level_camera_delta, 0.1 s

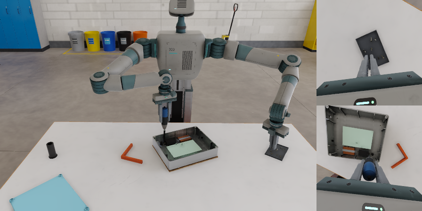R 32 702 1188, 0 100 0, -92 0 -38, 37. L 670 856 1129, 17 98 12, 59 0 -81, 8. Base. Camera 896, 0 46 89, 100 1 0

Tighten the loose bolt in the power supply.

R500500500500500500463 L500500500500500500501 B500500500
